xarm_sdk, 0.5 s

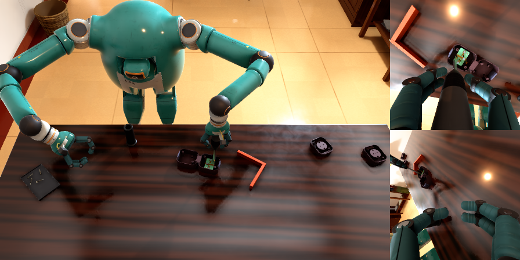R 551 -146 912, 5 69 -72, 60 -60 -53, 20, tips 0 -19 129, 12 18 131, -12 18 131. L 478 330 901, -6 0 -100, 19 -98 -1, 35, tips 0 27 146, 12 -23 147, -12 -28 147. Base. Camera 1258 241 1935, -64 1 -77, 0 100 1
right.set_servo_cartesian([550.9, -146.4, 912.2, -143.5, -26.5, 26.9])
right.set_gripper_position(136)
right.move_thumb(0.0, -19.4, 129.5)
right.move_index(11.5, 17.9, 130.8)
right.move_middle(-11.5, 18.0, 130.7)
left.set_servo_cartesian([478.4, 330.3, 900.8, -179.5, 3.5, 10.7])
left.set_gripper_position(235)
left.move_thumb(0.0, 26.9, 145.7)
left.move_index(11.5, -22.7, 146.7)
left.move_middle(-11.5, -27.5, 146.7)
base.move(0.0, 0.0, 0.0)

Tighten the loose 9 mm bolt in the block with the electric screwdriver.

right.set_gripper_position(137)
right.move_thumb(0.0, -19.8, 129.2)
right.move_index(11.5, 17.6, 131.0)
right.move_middle(-11.5, 18.5, 130.8)
left.set_servo_cartesian([478.3, 330.3, 899.9, -179.4, 4.0, 10.7])
left.set_gripper_position(269)
left.move_thumb(0.0, 29.1, 145.6)
left.move_index(11.5, -27.7, 146.6)
left.move_middle(-11.5, -27.9, 146.7)
base.move(0.0, 0.1, 0.0)
